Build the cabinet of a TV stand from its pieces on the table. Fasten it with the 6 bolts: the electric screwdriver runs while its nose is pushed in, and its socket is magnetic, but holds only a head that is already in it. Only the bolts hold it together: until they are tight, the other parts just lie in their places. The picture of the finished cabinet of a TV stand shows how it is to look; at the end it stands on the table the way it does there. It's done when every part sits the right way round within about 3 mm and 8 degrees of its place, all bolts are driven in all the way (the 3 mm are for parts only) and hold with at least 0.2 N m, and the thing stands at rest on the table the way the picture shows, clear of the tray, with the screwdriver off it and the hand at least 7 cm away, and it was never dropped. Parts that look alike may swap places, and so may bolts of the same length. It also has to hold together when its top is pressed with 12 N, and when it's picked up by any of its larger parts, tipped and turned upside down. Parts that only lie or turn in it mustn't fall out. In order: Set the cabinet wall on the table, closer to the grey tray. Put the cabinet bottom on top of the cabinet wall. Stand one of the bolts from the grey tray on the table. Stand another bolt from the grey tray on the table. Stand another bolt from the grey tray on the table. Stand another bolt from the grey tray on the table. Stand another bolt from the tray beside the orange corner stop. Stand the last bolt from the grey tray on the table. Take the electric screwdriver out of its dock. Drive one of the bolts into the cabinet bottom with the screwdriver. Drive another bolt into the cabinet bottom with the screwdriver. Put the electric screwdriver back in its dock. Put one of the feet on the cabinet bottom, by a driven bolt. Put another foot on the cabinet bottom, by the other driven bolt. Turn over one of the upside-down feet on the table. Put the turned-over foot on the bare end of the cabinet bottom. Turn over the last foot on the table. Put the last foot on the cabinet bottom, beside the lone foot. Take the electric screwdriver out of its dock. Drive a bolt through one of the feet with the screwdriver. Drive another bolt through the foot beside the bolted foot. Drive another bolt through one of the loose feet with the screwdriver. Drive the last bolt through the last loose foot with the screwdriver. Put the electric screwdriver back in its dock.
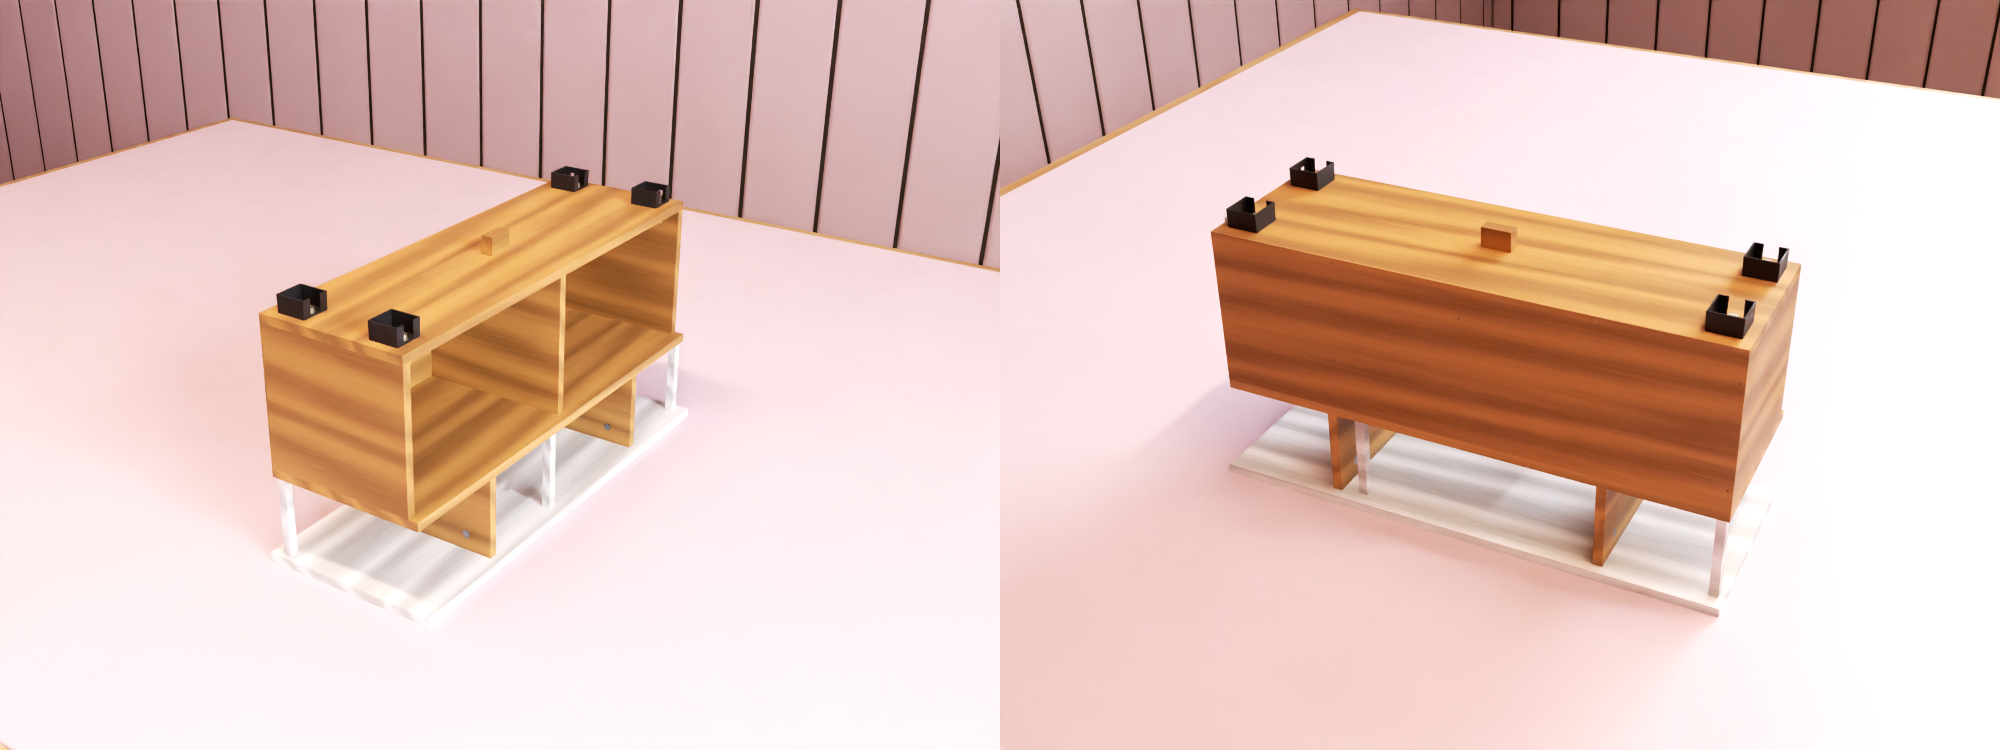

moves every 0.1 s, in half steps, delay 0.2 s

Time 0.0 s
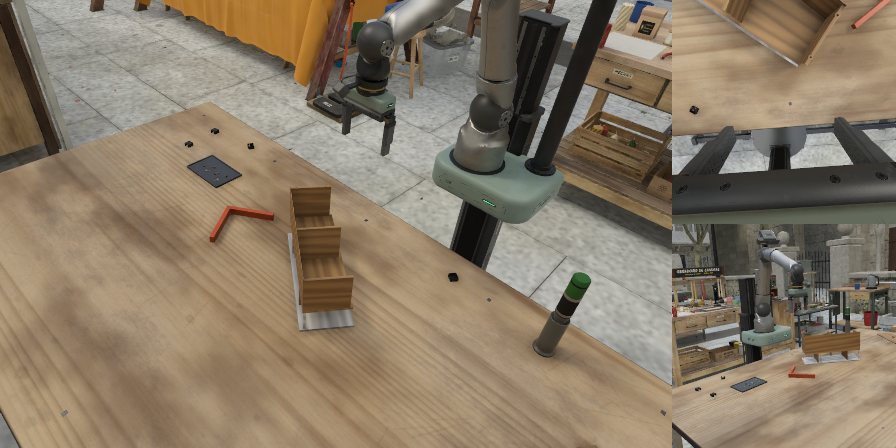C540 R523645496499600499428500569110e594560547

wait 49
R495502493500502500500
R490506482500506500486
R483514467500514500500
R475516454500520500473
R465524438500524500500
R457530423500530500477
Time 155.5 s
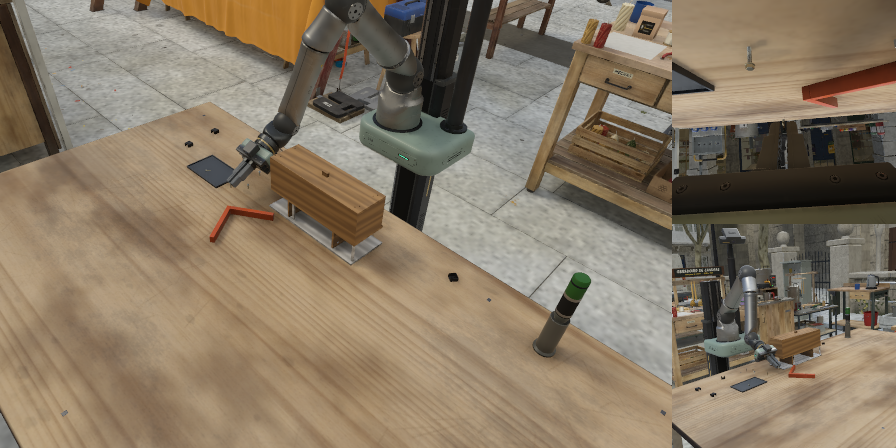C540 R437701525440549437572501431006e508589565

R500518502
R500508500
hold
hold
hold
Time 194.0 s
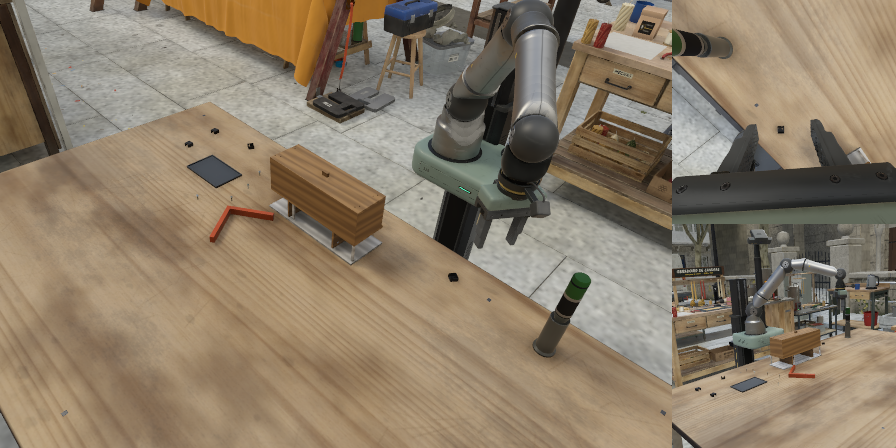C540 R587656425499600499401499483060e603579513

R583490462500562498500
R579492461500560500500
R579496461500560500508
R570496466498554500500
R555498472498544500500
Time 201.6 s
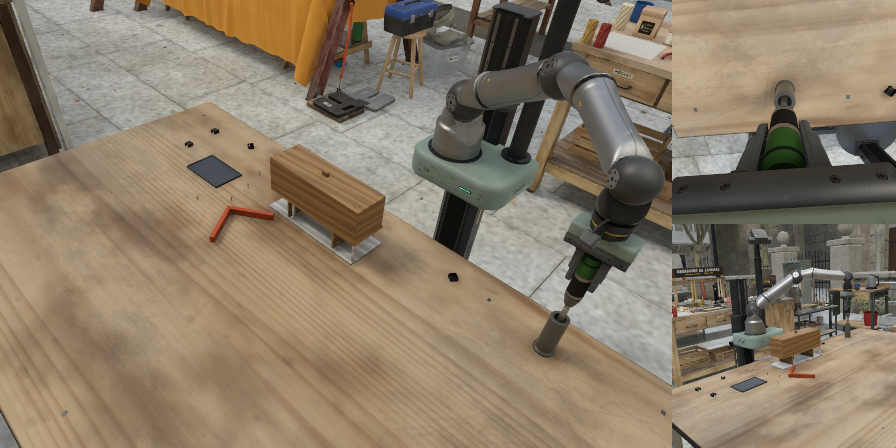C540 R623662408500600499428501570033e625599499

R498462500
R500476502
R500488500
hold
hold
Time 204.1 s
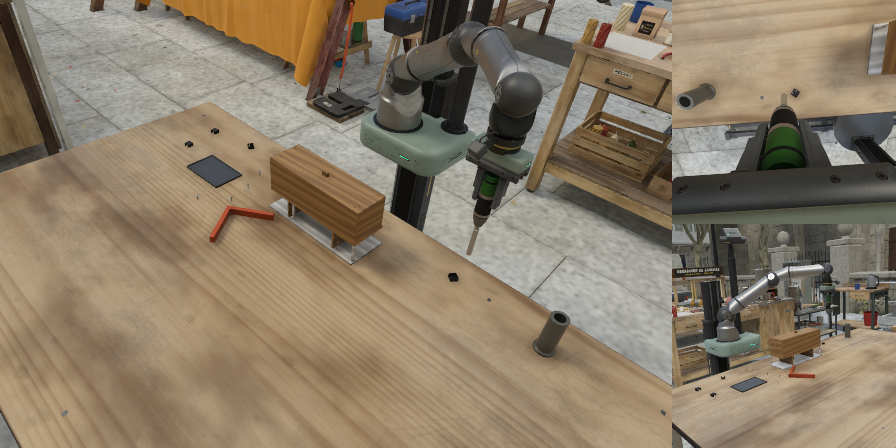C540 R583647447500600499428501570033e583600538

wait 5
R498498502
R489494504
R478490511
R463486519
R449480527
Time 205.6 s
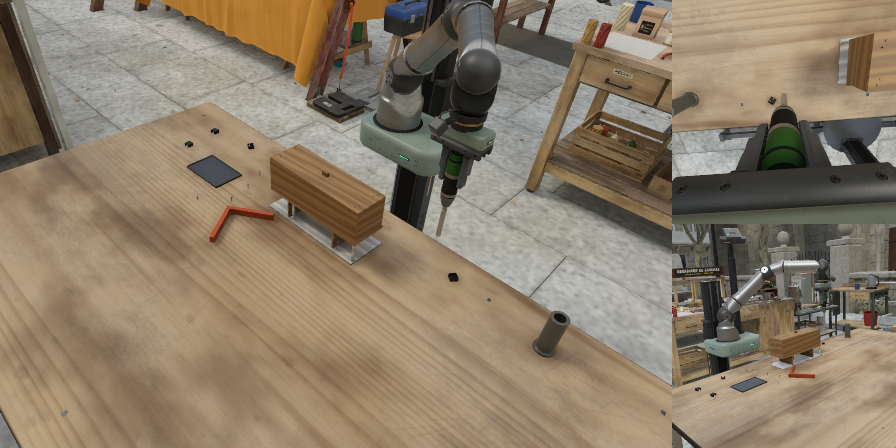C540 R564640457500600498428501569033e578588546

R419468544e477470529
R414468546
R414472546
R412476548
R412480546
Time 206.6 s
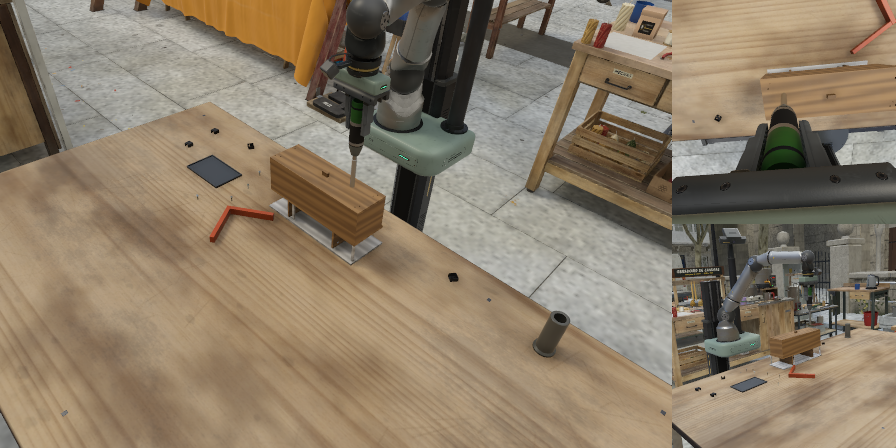C540 R515628482500600499428501570033e561573560

R410500545
R412504546
R412510546
R414518546
R417528542
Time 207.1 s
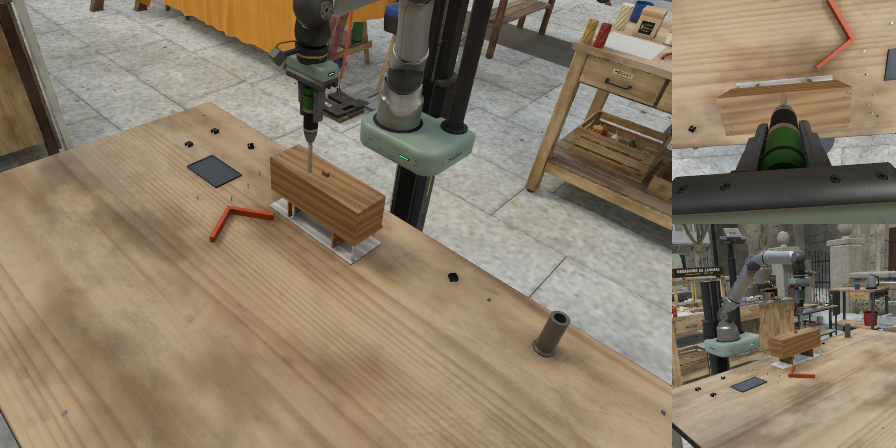C540 R490629495500600499428501570033e551573562

R421540539502500502500e470514487
R425548539
R430556536
R430560536
R430562536
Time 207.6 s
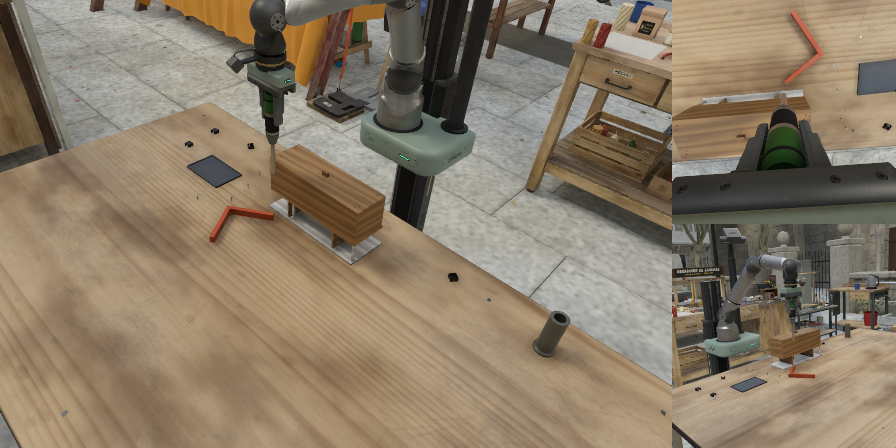C540 R469638505499600499428500569033e541576560

R430560536
R430560536
R432558534e453534487
R439556531
R448550527
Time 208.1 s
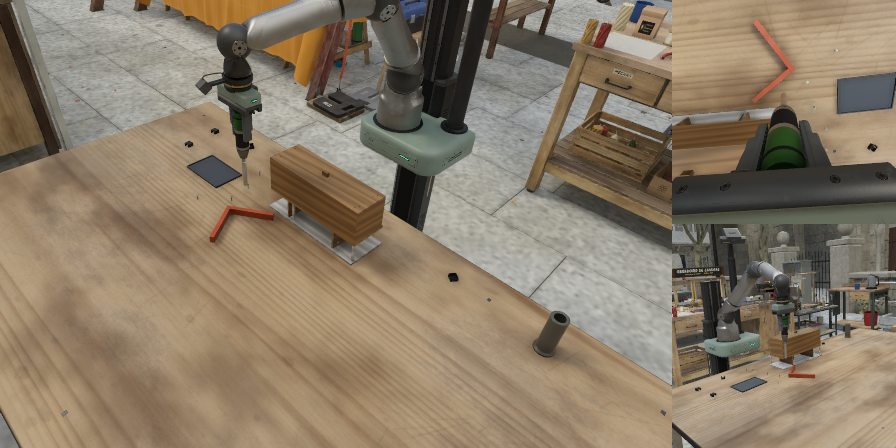C540 R447658516499600499428500570033e528583557

R459542520
R472532514
R485522508
R493510503
R500504502
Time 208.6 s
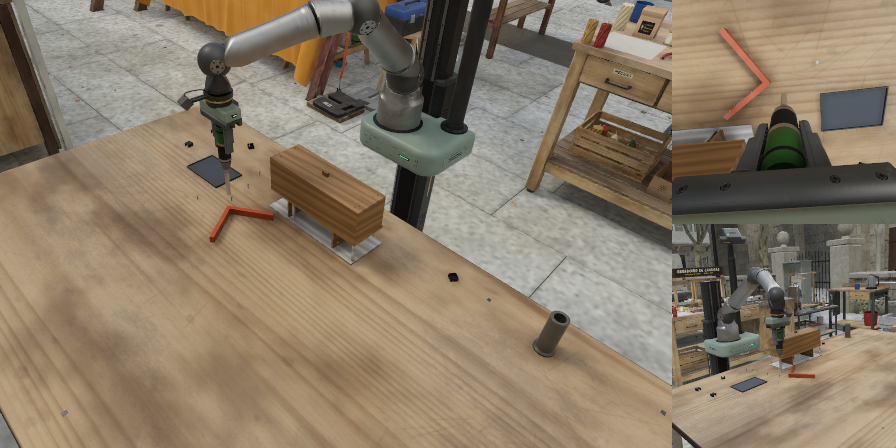C540 R436670522499600499428500570033e518591555

hold
hold
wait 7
R498504500
R498522498
R498536498
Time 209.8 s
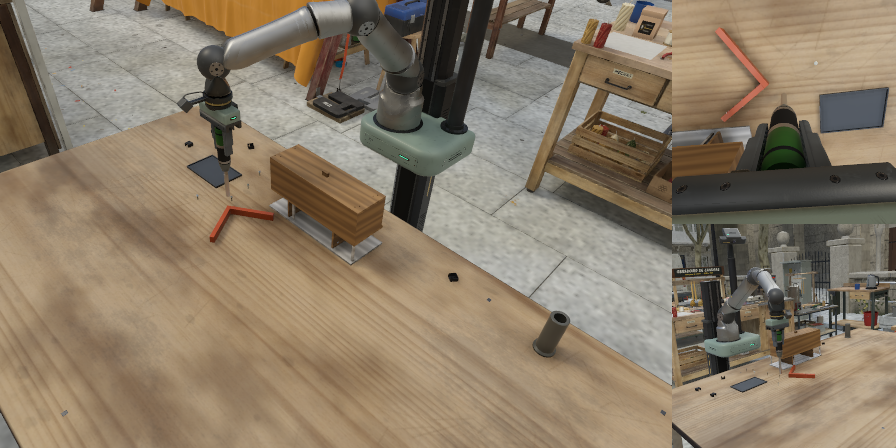C540 R435671522499600499428500570033e517591555

R498528498
hold
R500500500
hold
hold
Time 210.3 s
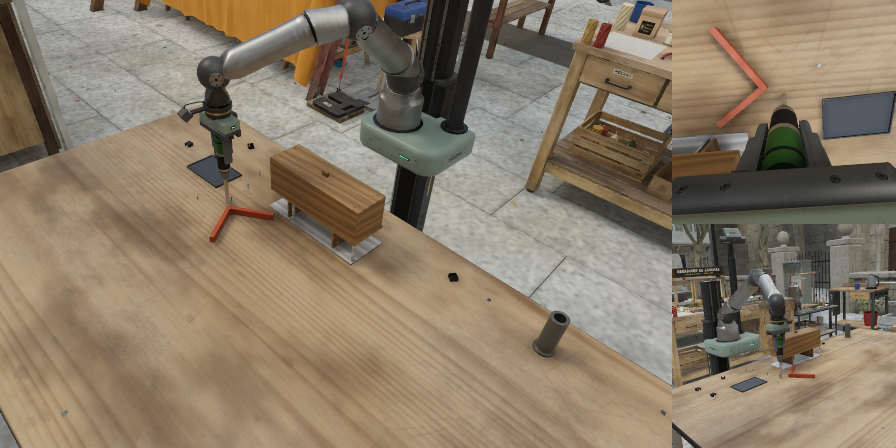C540 R435677522499600499428500570033e515594554

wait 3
R500496500
R500482500e499490510
R500466500
R500468500
R500484500
hold
hold
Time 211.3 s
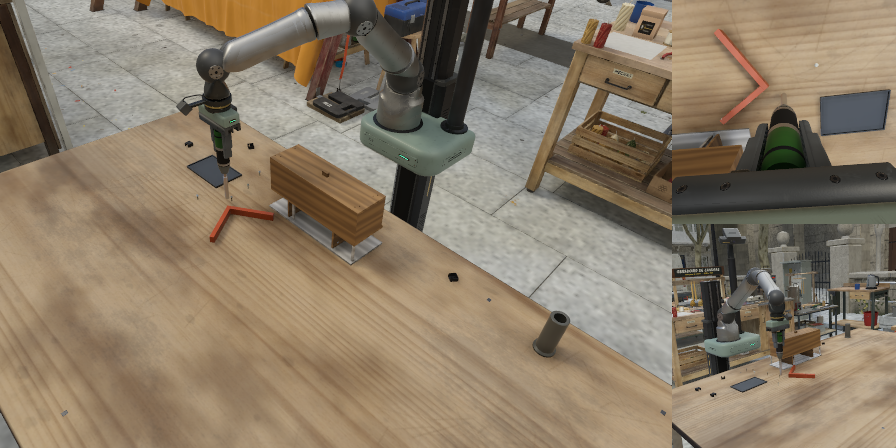C540 R435672522499600499428500569033e516592556

hold
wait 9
R502498502
R507498507
R512498512e506482515
R512498512
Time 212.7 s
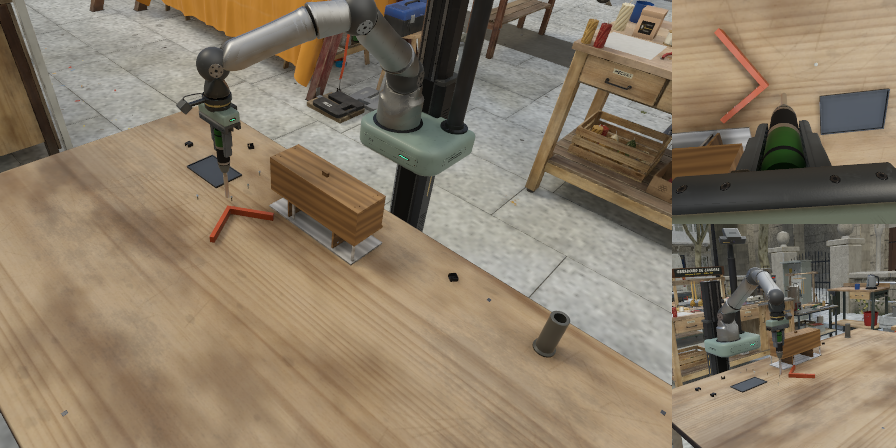C540 R435672522499600499428500570033e516591556

R507498507
hold
R500498500
hold
hold
hold
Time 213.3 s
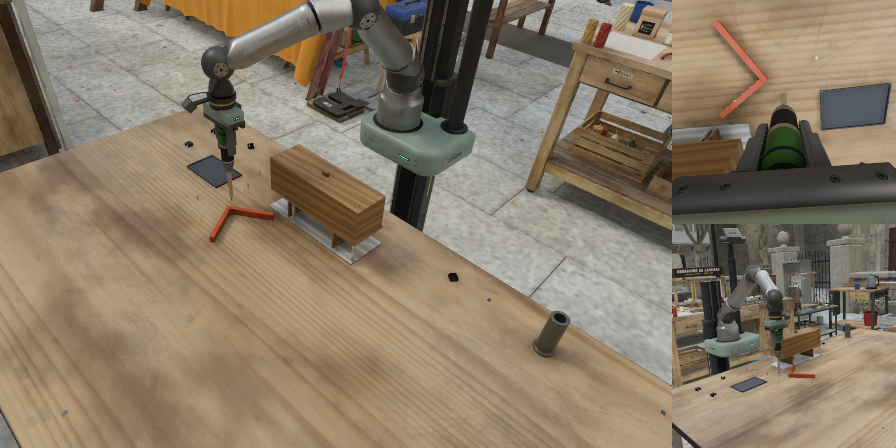C540 R437672524499600499428500570033e517588558

hold
hold
hold
R498500498502500498500
hold
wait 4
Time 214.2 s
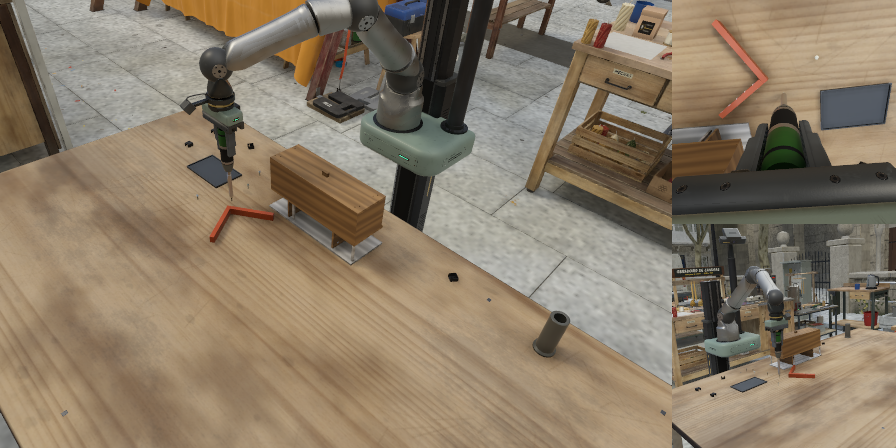C540 R437673524500600500428500570033e516589557

hold
hold
hold
R500500500
R500504500
R500508500
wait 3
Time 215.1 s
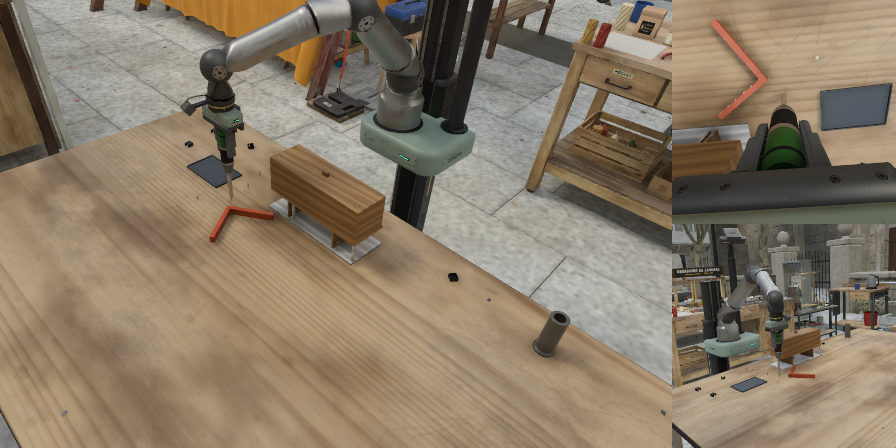C540 R437673524500600500428500570033e516590557

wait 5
R500502500500502500500
R500502500500512500500
R500504500500528500500
R500504498500540500500e498500502
R500500498502548502500e497496508
R500500500500552502500
R500500500500546500500e499498504
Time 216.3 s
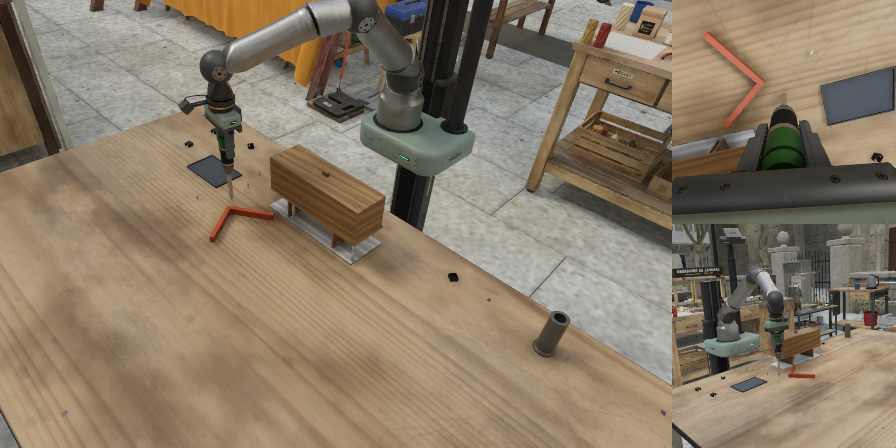C540 R437674524500600501443499582033e516590557

R500500500500534500500
R500500500500518500500
hold
hold
hold
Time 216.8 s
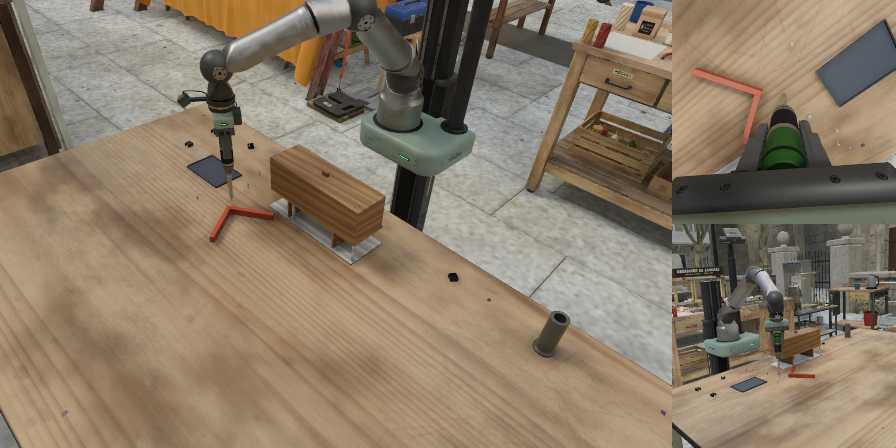C540 R437674524500600501476499597033e516590558

hold
hold
hold
hold
hold
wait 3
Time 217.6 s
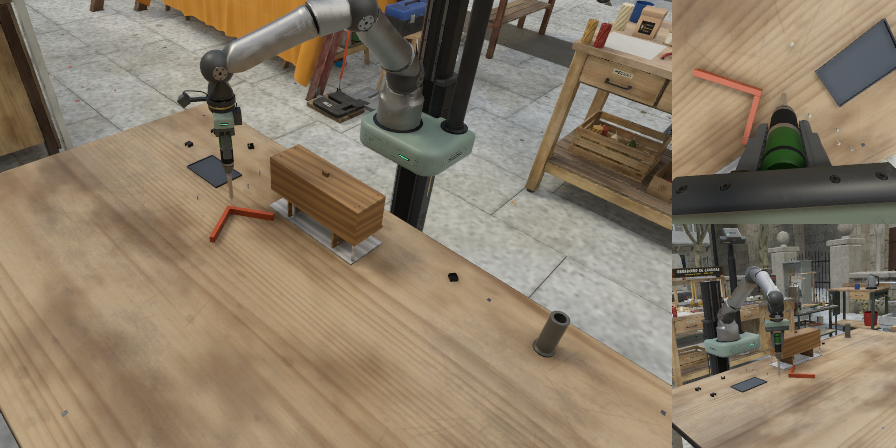C540 R437674524499600501476499597033e516590557

hold
hold
hold
hold
hold
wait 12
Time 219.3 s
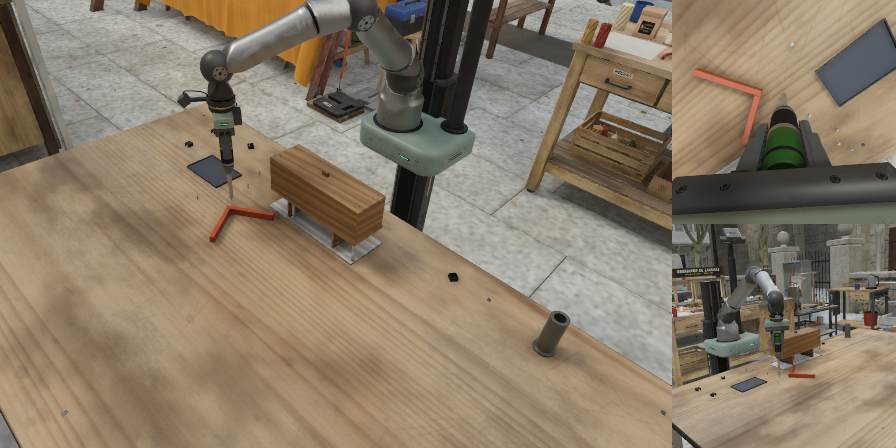C540 R437674524500600501476499597033e516590557

hold
hold
hold
R500498500
R502492500
R502482500
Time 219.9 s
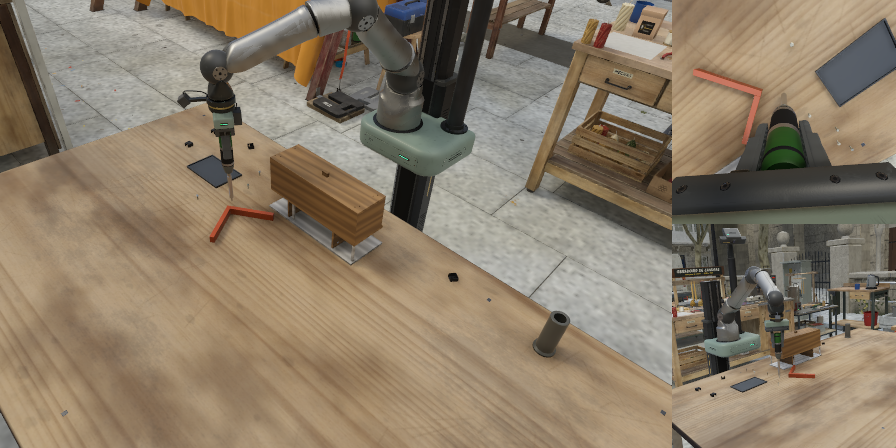C540 R437674524500600501476499597033e516590557

R504472499500498500500
R512458498500494502500
R523442497500490502500
R531428498500486500500
R535422497500484500500
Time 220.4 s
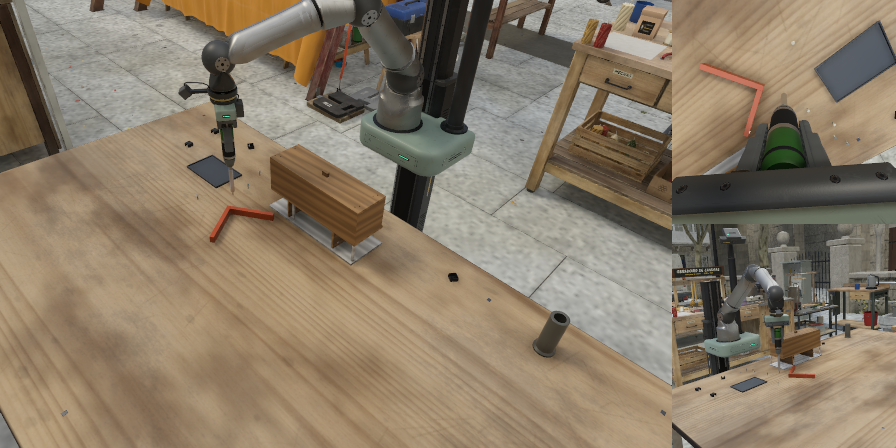C540 R439667523499600501473499596033e518587559

R543416494500480500500
R550412493500478500500
R550412491498476500500
R552416492498476500500
R556424492500474500500
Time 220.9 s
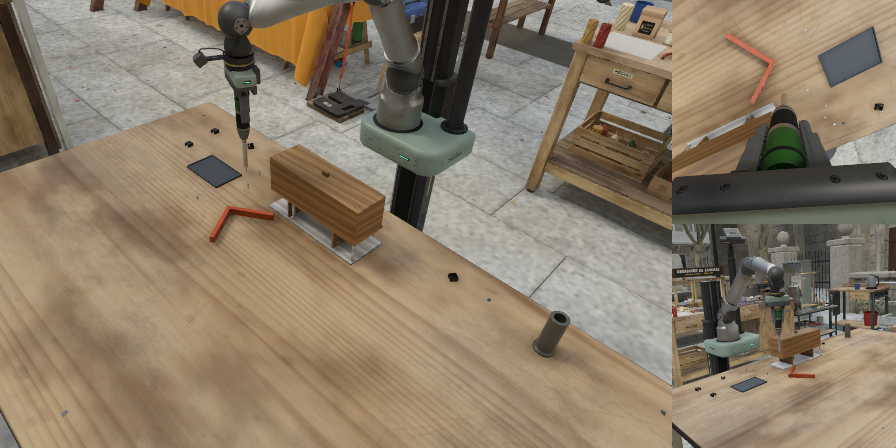C540 R449647522498600501458498591033e528577566

R558438492500472500500
R553458494500474500500
R547478495500478498500
R539496496500482498500
R529506496498486500500
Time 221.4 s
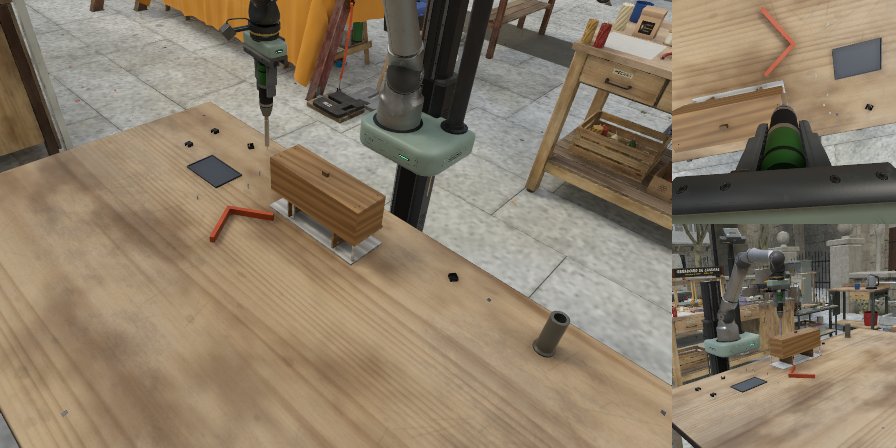C540 R464628520498600500436499577033e537569575

R516510498
R506508499500498500500
hold
R500500500
hold
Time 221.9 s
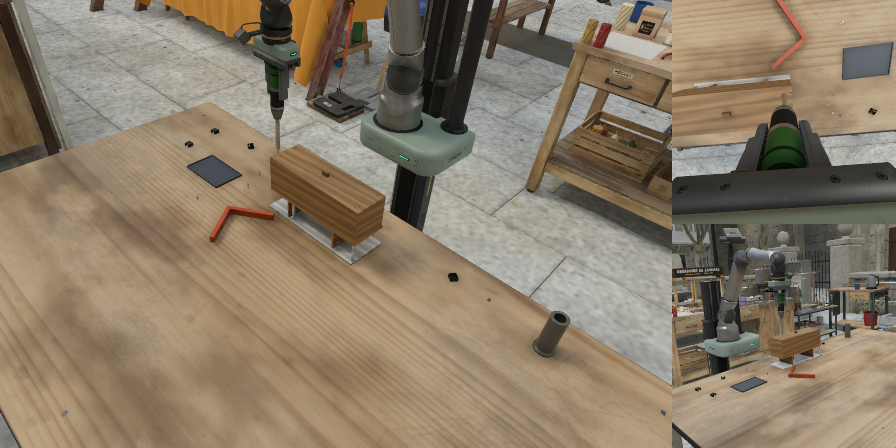C540 R471630519499600499428500570033e541566578

hold
hold
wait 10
R495500505
R490502515
R487504520
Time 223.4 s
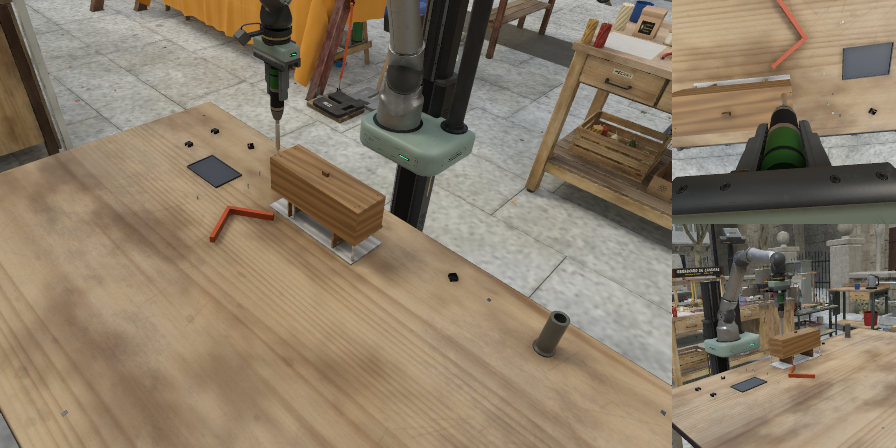C540 R471630520499600499428500570033e541566578

R492502513
hold
R500498500
hold
hold
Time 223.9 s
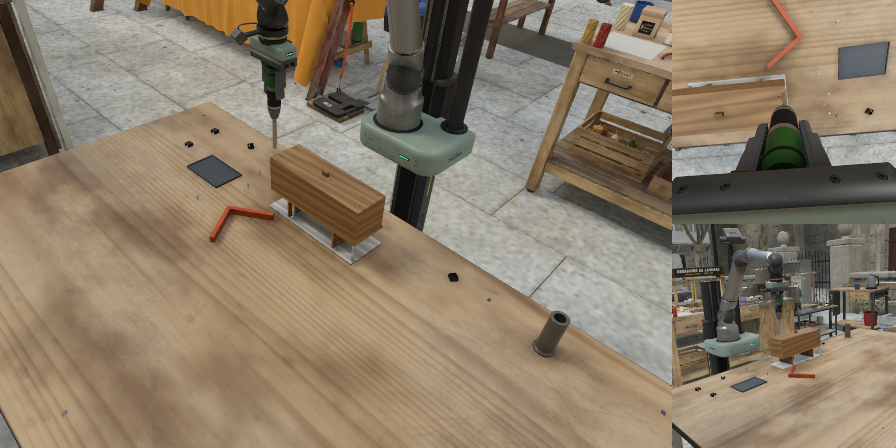C540 R469631523499600499428500570033e540566579

hold
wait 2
R500502500
R498512500
R498518500500500498500
R500512500
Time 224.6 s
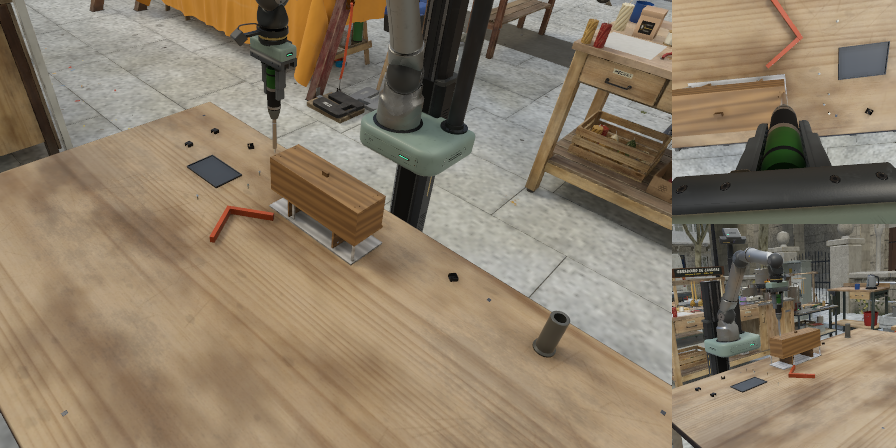C540 R469631523499600499428500570033e540566579

hold
hold
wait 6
R500504500
R500508500
R500508500
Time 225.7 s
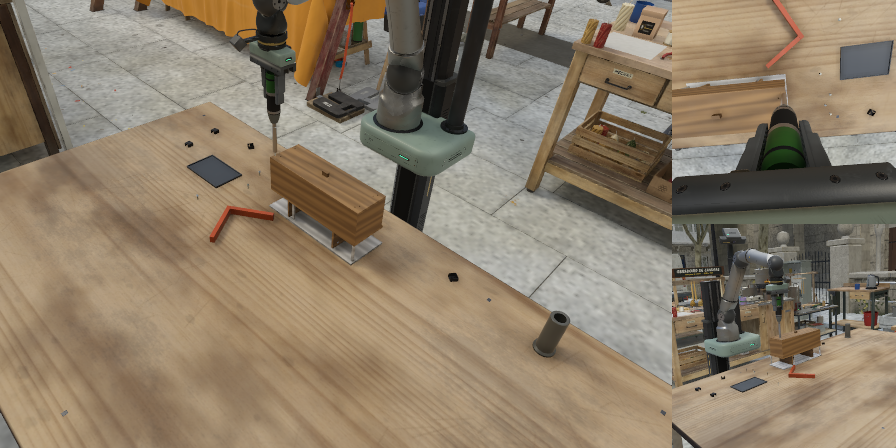C540 R469634523500600499428500570033e539566578

R500508500
R500510500
hold
R500508500
hold
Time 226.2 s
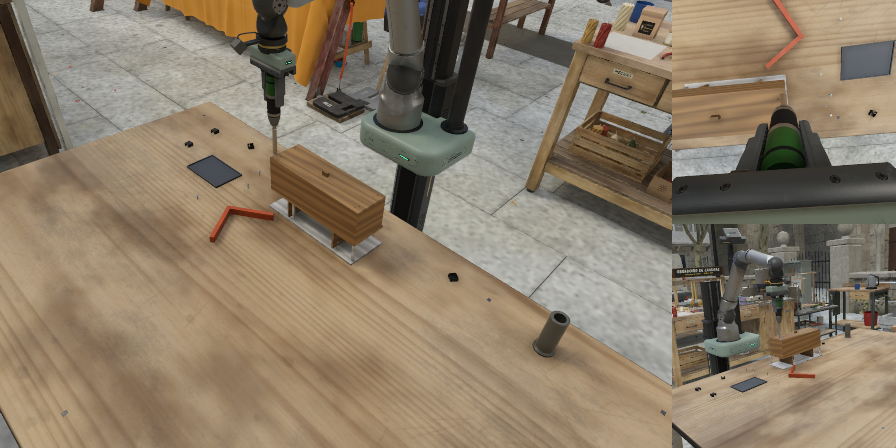C540 R469636523500600499428500570033e539567578

R500508500
hold
R500508500
R500508500
hold
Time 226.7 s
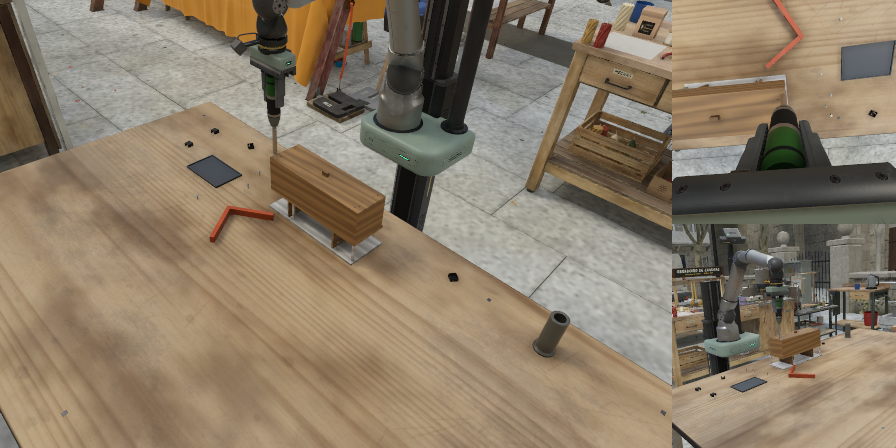C540 R469636523500600499428500570033e539567578

R500510500
hold
hold
hold
hold
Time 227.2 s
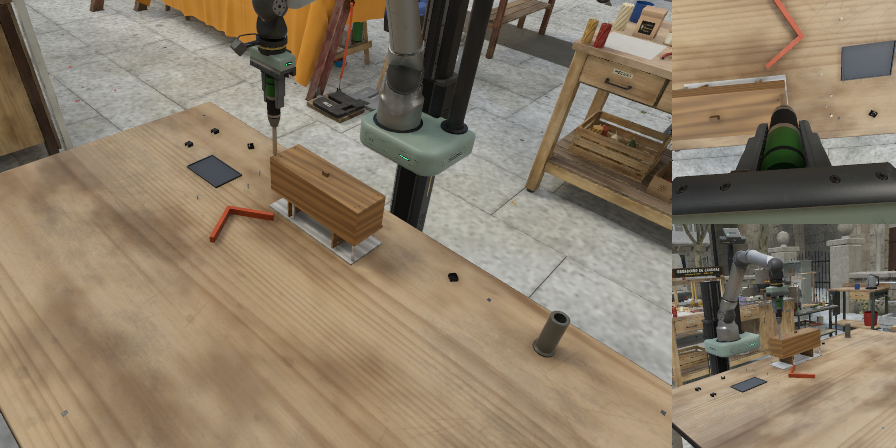C540 R469636523500600499428500570033e539567578

hold
R500508500
R500510500
hold
hold
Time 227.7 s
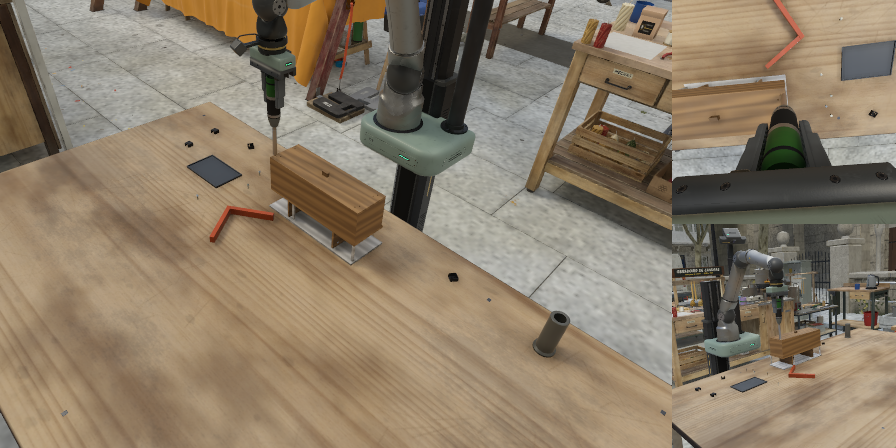C540 R469636523500600499428500570033e539567578

hold
hold
hold
R500510500
hold
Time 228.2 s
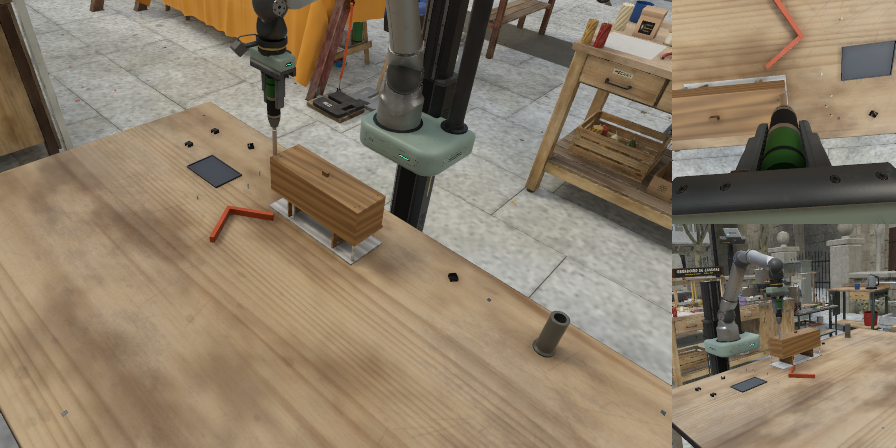C540 R469637523500600499428500570033e539567578

hold
hold
hold
hold
hold
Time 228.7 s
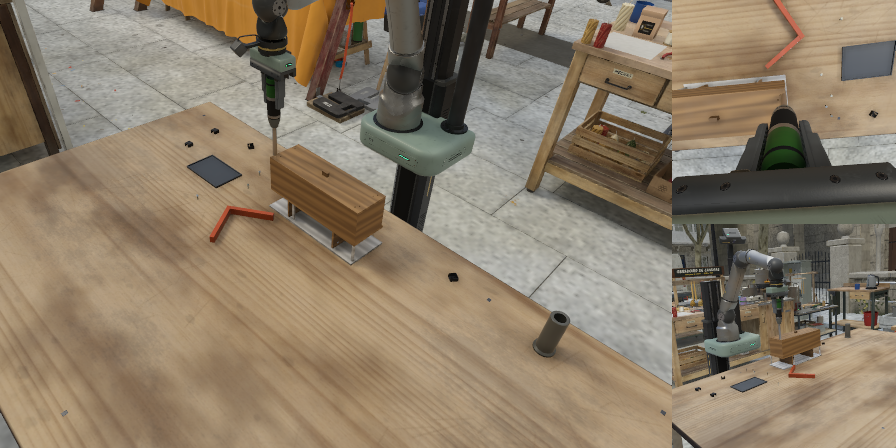C540 R469637523500600499428500570033e539567577

R500510500
hold
hold
hold
hold
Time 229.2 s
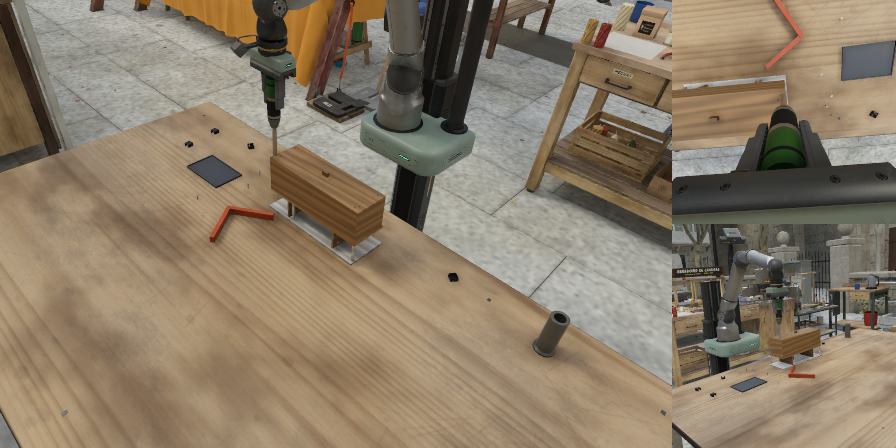C540 R469637523500600499428500570033e539567577

hold
R500510500
hold
R500508500
hold
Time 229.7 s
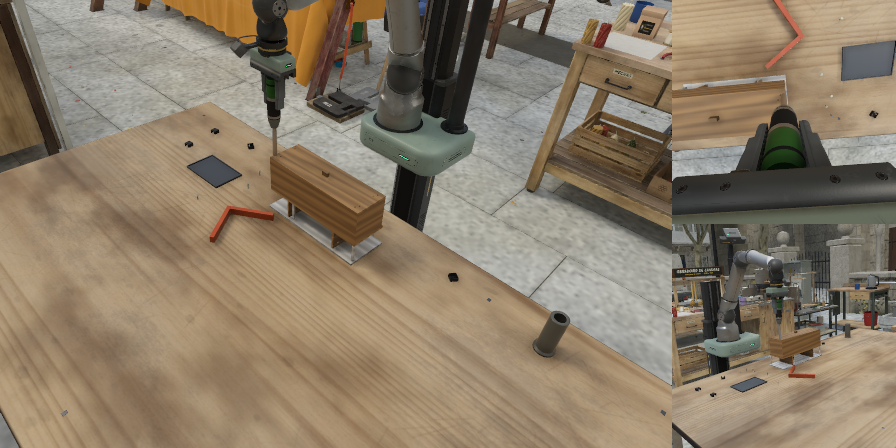C540 R469637523500600499428500570033e539567577

hold
hold
hold
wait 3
R498502502500494500500
R495492503500486500500
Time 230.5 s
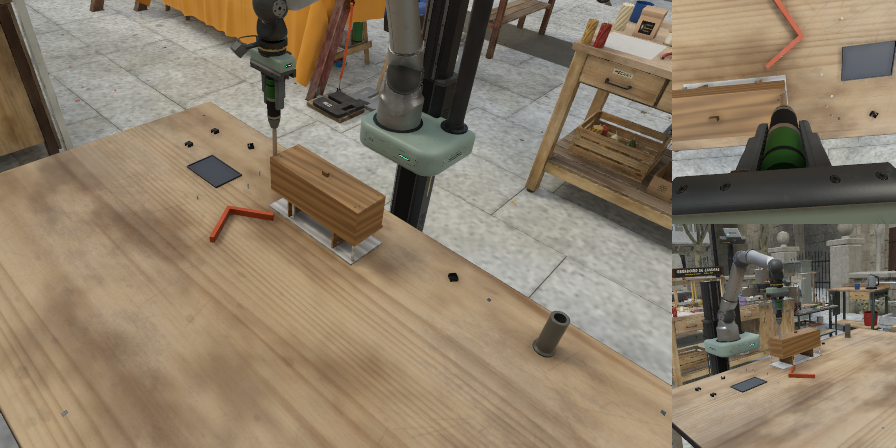C540 R469637523499600499428500570033e539567577

R493490503500486502500
R495492503500492502500
hold
hold
hold
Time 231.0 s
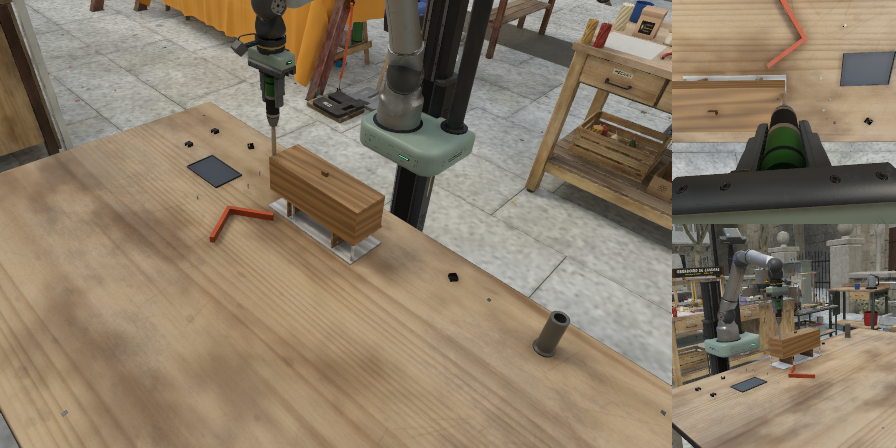C540 R468636523500600498423501563033e539567578

hold
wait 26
R500496500
R500494500
R500492500
R498488500
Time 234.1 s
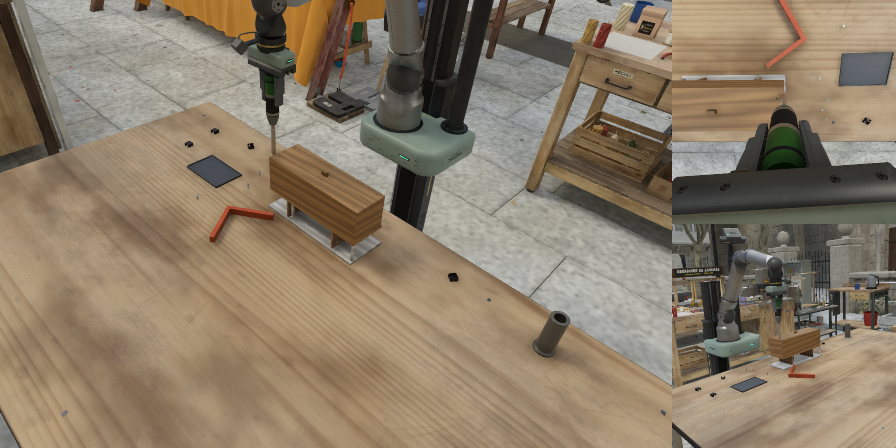C540 R468635523499600499422500563033e539566578

R493482503
R489482506
R482492511500502500500
R475506517500504500500
R466526521500504500500
